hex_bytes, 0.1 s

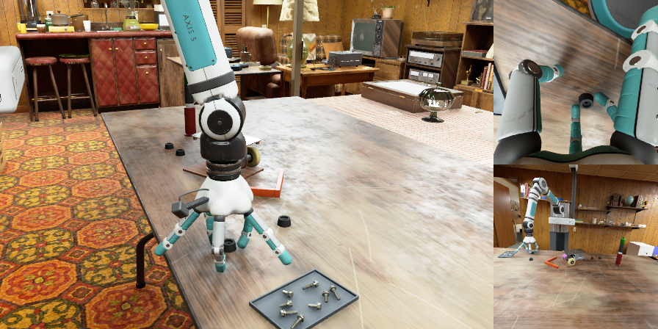R -38 420 683, 0 100 0, 12 0 99, 72, tips 0 -44 147, 112 -36 130, 26 35 147, -26 36 146, -113 -37 129. Base. Camera 437, 0 35 94, 100 0 0

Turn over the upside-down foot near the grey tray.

8018587F38008008008AB800800800800800800800800800800800800800800800800800800
